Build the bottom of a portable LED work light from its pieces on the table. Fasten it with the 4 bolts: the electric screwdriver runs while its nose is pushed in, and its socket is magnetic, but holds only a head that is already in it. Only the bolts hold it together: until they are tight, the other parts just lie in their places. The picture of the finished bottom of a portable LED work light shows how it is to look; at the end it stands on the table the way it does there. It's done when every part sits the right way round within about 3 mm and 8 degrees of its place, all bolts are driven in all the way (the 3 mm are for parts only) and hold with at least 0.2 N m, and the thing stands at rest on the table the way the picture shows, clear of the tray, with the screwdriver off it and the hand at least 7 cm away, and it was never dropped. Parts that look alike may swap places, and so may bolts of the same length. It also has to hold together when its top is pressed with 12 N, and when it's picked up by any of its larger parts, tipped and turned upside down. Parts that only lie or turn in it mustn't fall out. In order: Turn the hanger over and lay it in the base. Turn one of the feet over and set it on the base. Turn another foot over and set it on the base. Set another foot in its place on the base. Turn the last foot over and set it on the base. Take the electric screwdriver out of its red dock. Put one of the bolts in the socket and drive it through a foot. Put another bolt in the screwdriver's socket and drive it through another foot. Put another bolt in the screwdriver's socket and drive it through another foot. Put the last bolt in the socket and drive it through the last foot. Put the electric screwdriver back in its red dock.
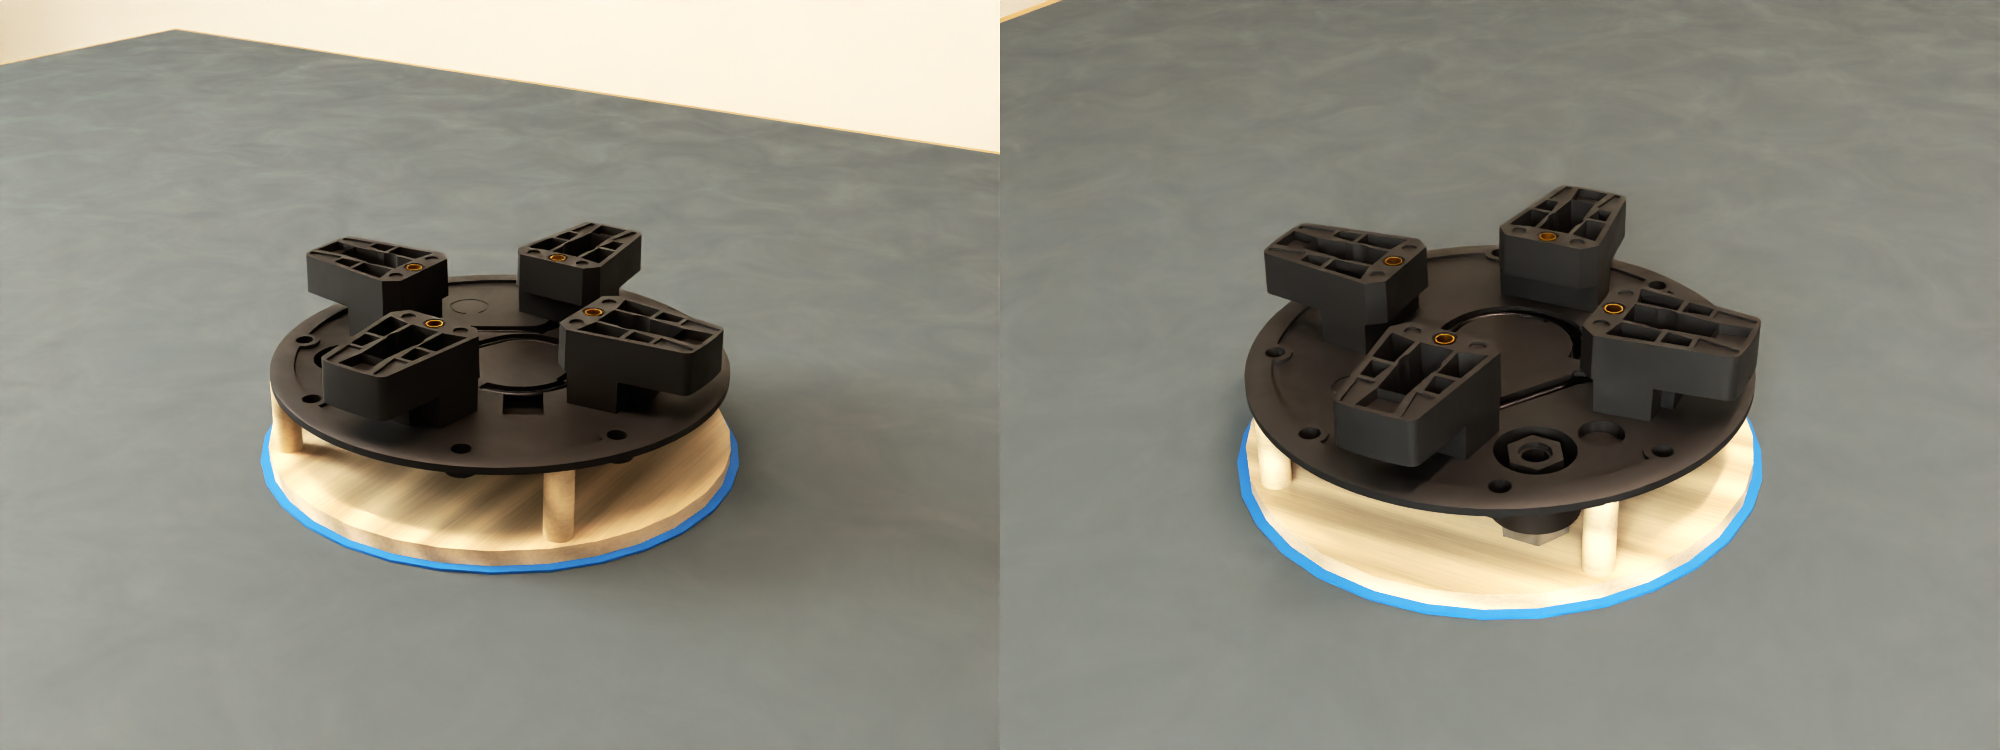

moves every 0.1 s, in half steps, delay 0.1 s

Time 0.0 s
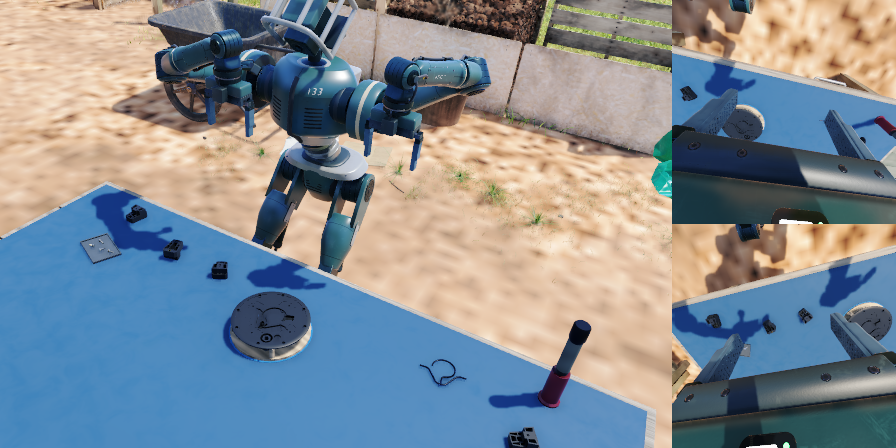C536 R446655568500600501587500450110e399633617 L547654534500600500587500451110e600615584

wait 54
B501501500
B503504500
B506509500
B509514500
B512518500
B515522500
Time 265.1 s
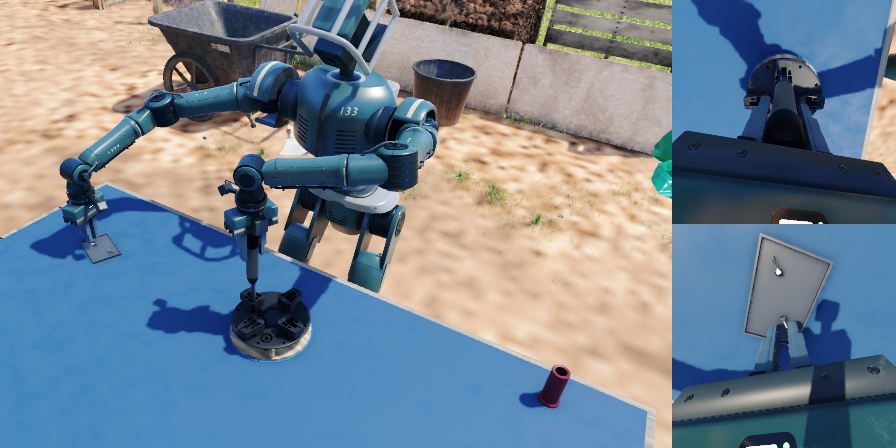C536 R347739555501600500462500408012e391662611 L468695489500600500581500559035e543631485

hold
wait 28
R500502500500500500503
R498504499500496500500
R496506500500492500495
R497506498500492500500
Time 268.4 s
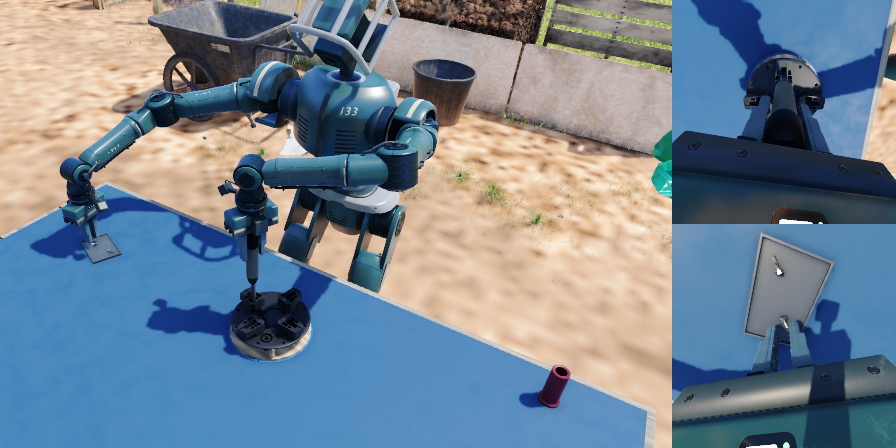C536 R347740555501600500463500407015e391662611 L468695489500600500581500559035e543631485

R497506498500492500500
R497506498500492500500
R498508499500492500500
R498510499500494500500
R498510499
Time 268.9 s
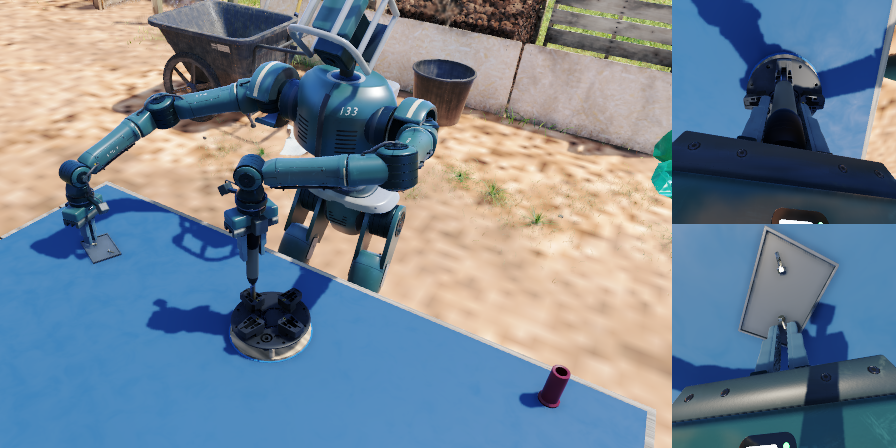C536 R346741554501600500470500404010e391663610 L468695489500600500581500559035e543631485

R498510499
R500510500
R500510500
R500510500
hold
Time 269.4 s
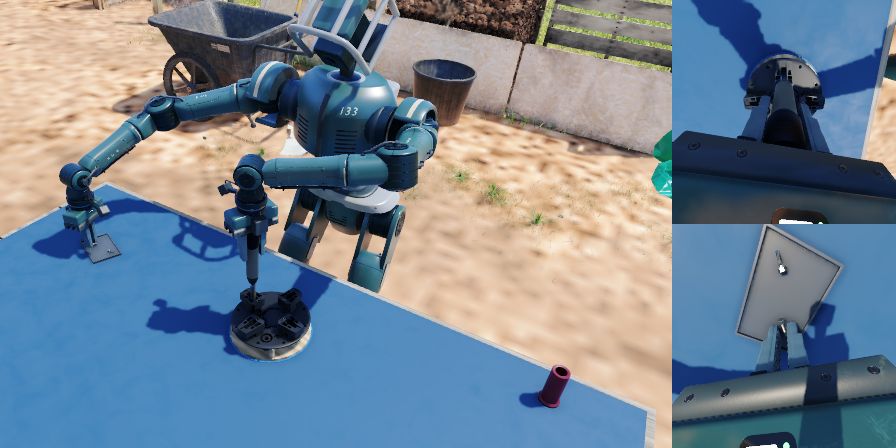C536 R346744554501600500472500404010e392665609 L468695489500600500581500559035e543631485

R500500500
hold
hold
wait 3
R498502499500500500490
hold
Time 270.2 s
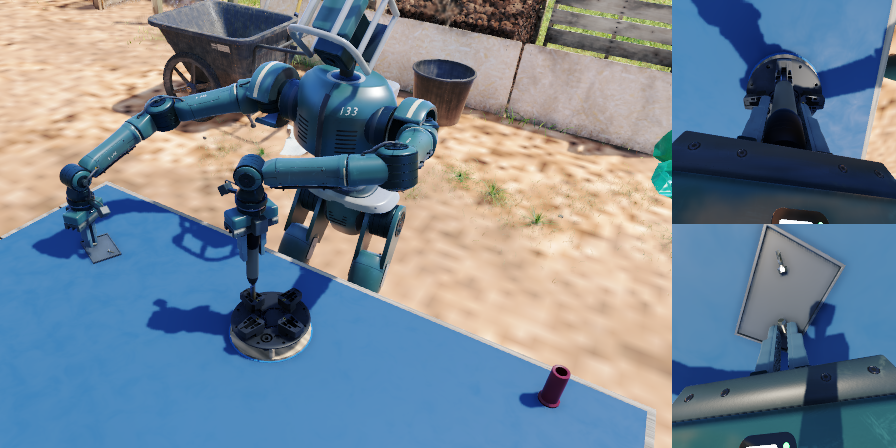C536 R346744554501600500472500404010e392665609 L468695489500600500581500559035e543631485

hold
hold
R501500498
hold
hold
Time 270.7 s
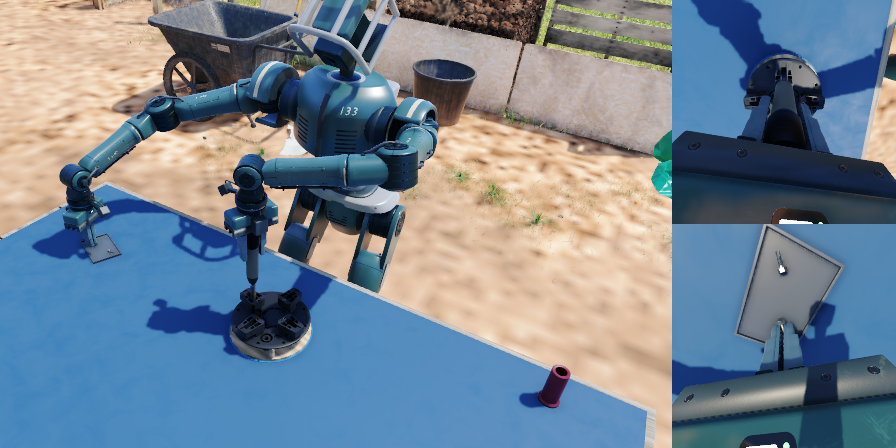C536 R346744554501600500472500404002e392665609 L468695489500600500581500559035e543631485

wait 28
R500500500
R500484500 L500502500
R503462499 L500490500
R517438494498502495500 L500476500
R536424488493504489500 L501460498
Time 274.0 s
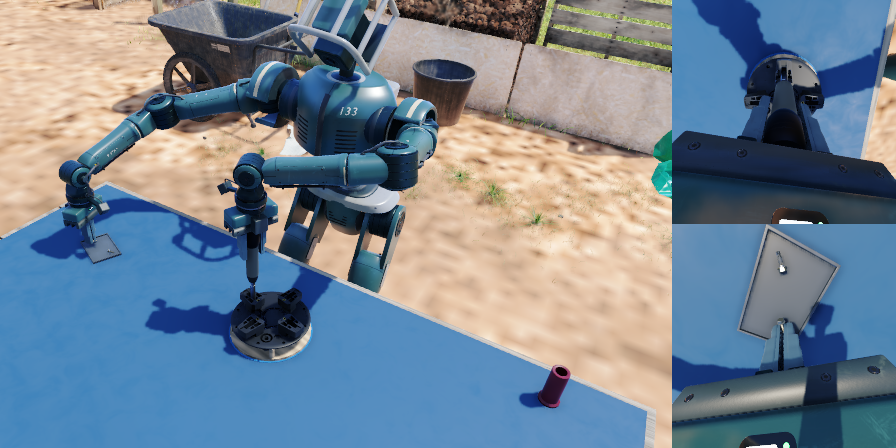C536 R346740554500600500472500404002e391663611 L468694489500600500581500559035e543630485

R566442480487504479500 L502434501500498500500
R593474470482506471500 L501420503500494500500
R605494465480508466500 L496436511500476500500
R606498463479510465500 L492468523500456500500
R609500463479510465500 L491488527500446500500
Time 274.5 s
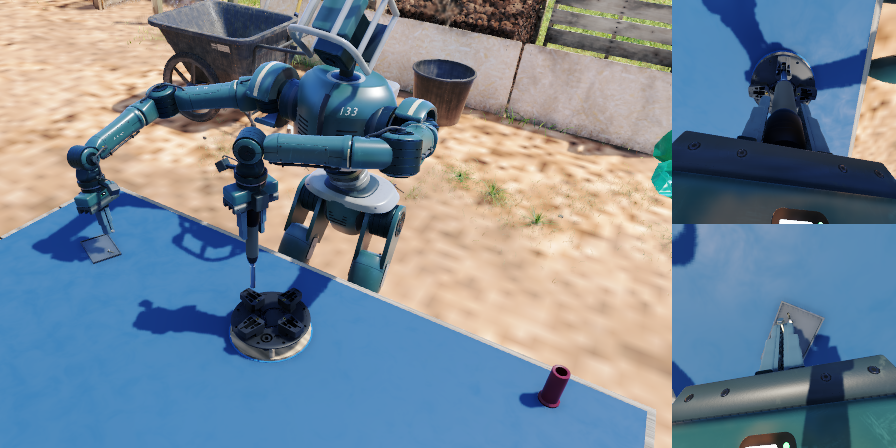C536 R366728548520597487466494406002e391659620 L468679490500600500575500566035e543623487

R611500462481508464500 L491494527500446500500
R609498461481508464500 L493498528500446500500
R607500462480508463500 L493500528500444500500e491482511
R607498462480508461500e503514506 L491498527499444502500
R609498463482508462500 L491496527500446500500
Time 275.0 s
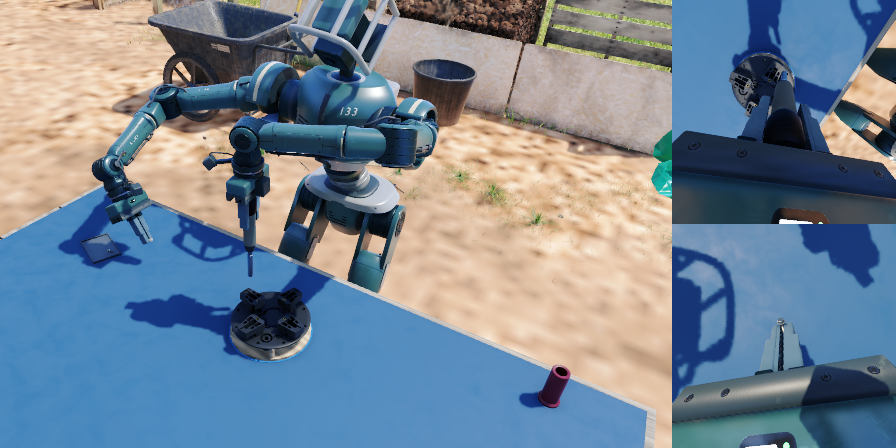C536 R395727537548581467456490411002e392663625 L466678498500600500533500595035e541619490

R606496463482508462500 L491494527500446500500
R605496465482506462500 L491494527500444500500
R606494463484506463500 L493496528500444500500
R606496463484506463500 L491498527500444500500
R603494464484504463500 L491498527500446500500
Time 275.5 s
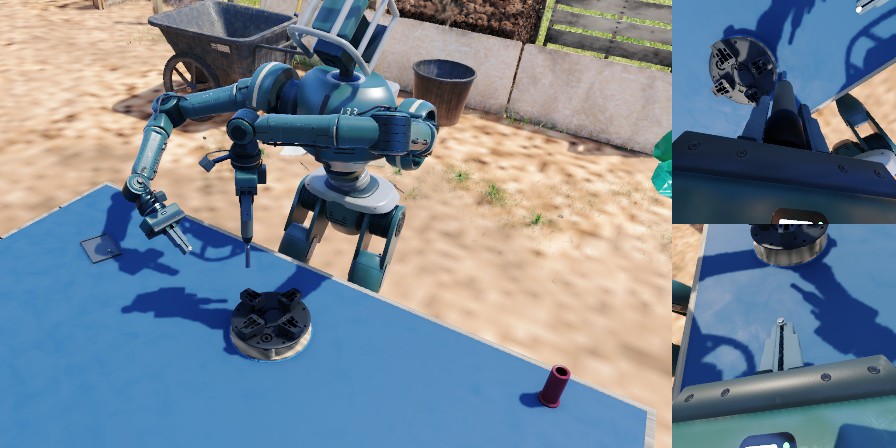C536 R424726527570554453447494415002e393670624 L464677505500600500480500598035e537615493

R600494465484504463500 L492498526500448500500
R596494465485504466500e524554474 L495502520500460500500e491482511
R591496464488502473500 L498508512500474500500
R572502470494502483500 L499506506500486500500
R549506475498502492500
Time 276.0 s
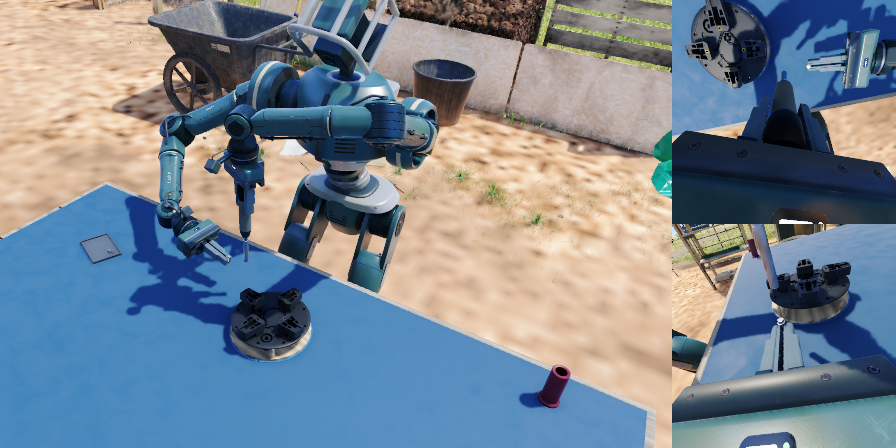C536 R452724517580523445444499417002e399684617 L462678511500600500443500582035e535611496

R525504484
hold
hold
hold
hold
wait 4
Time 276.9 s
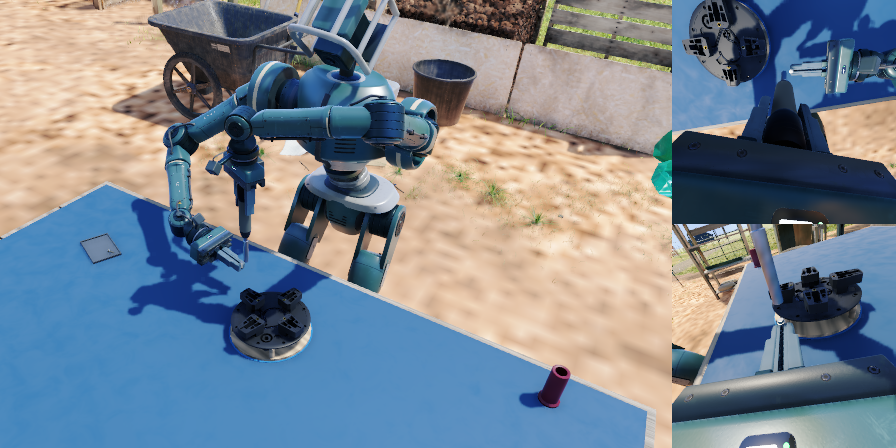C536 R458725514581519444443501418002e401688614 L462678511500600500441500581035e534611496

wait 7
L494502506
L487506511
L483510513
L485512510
L493510505
R502498501 L497506501
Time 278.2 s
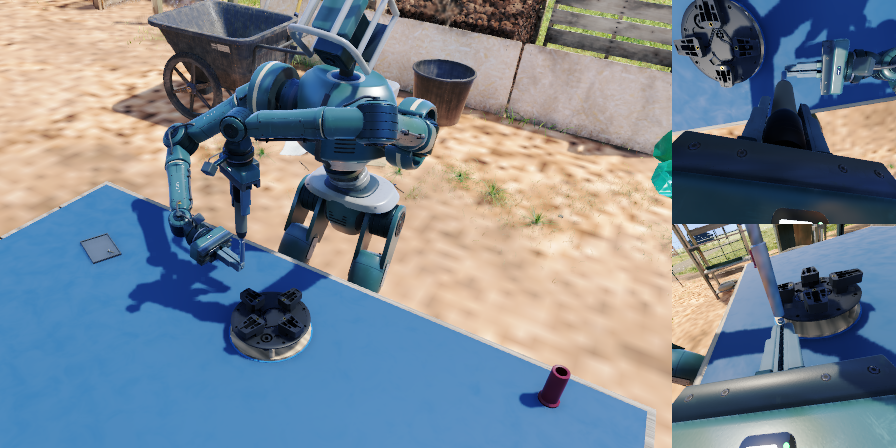C536 R458725514581519444443501418002e401688614 L459681514500600500441500581035e531613497

L500506500
L499508502499500502500
L500510500
L502510501
R501494498496500495500
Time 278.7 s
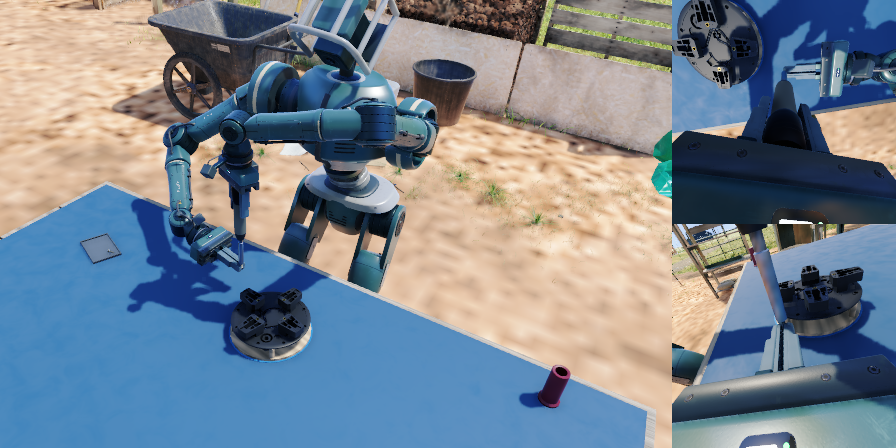C536 R458726514580520444443501418002e401688614 L458682514500600500441500581035e530613497

R501494498493500492500 L502508501
R500496500492500491500 L503510499
R500494500493500489500 L503512499
R501494498493498489500
R503494499493498489500 L500510500
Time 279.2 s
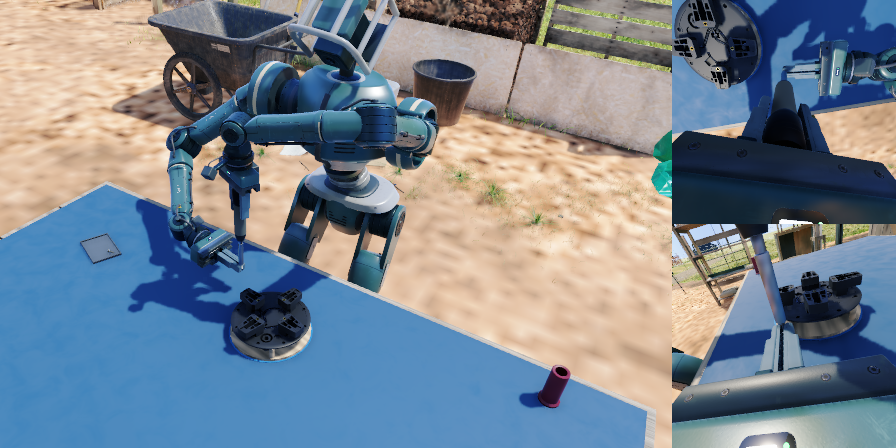C536 R458726514581513443442500418002e404691615 L459683514500600500441499580035e531614497

hold
hold
L502502501
L502498501
L500496500
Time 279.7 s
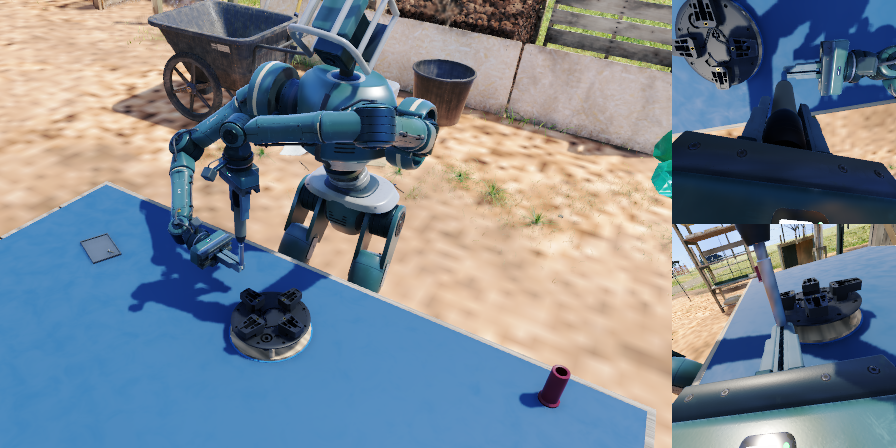C536 R459725514582508443443501418003e405693615 L459684514500600500441500580035e530614497

R502498501498500499500 L500498500
hold
hold
L500500500
hold
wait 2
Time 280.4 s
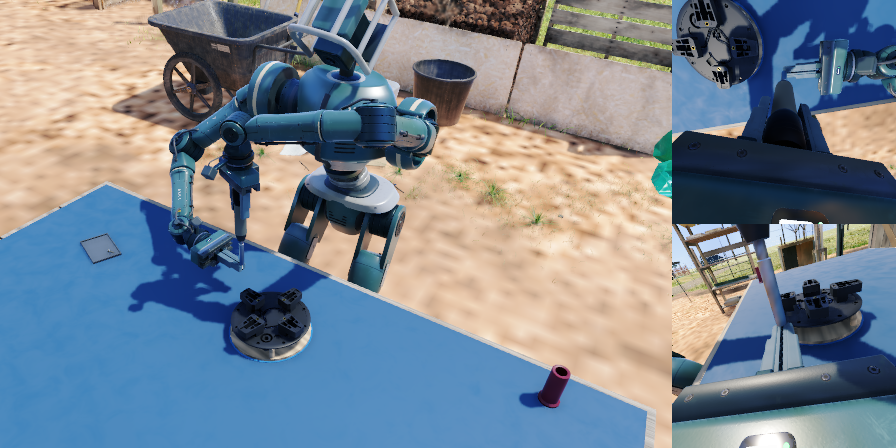C536 R459725514582507443443500418001e405693615 L459683514500600500441500581035e530614497

hold
R500498500
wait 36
R500500500500500500514
R500500500500500500512
hold
